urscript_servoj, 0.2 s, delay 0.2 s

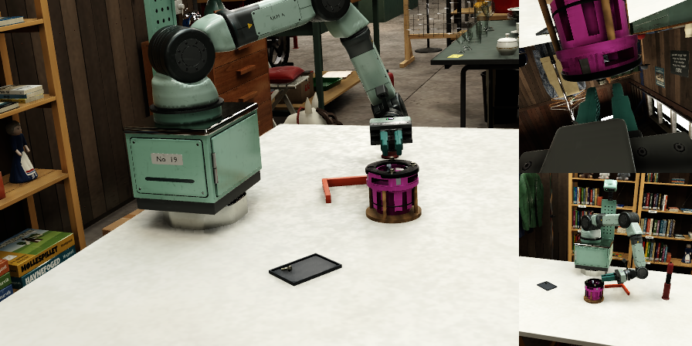R joints -51 72 -5 85 -54 90 -20, 408 143 135, 27 -95 -16, 96 27 2, 19. Camera 847 -1475 603, -41 86 -29, 91 40 -8
servoj([-0.8946, 1.2652, -0.0844, 1.4876, -0.9353, 1.5750, -0.3486])
rq_move(203)

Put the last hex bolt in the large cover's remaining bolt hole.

servoj([-0.7767, 1.0914, -0.0287, 1.5972, -0.8402, 1.4431, -0.3550])
rq_move(190)
